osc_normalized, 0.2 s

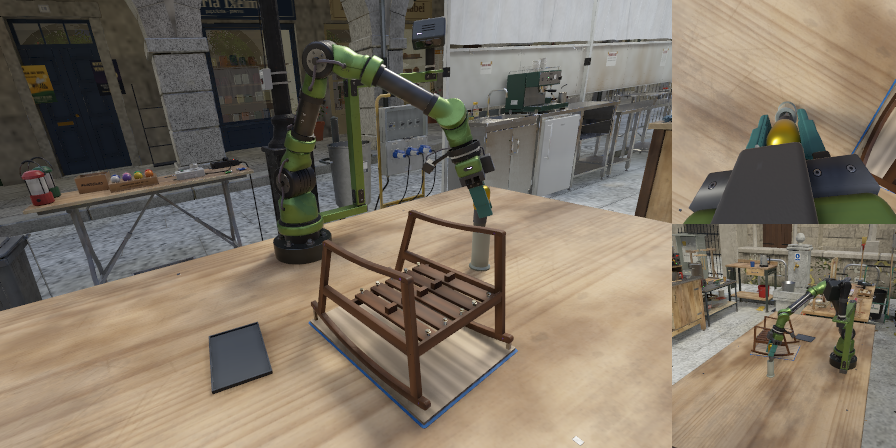R 365 310 150, 26 22 -94, 65 -76 0, 38. Camera 871 -317 416, -84 41 -35, 47 88 -9

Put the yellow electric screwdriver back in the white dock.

[0.000, -0.004, -0.013, 0.004, 0.001, 0.000, -0.23]
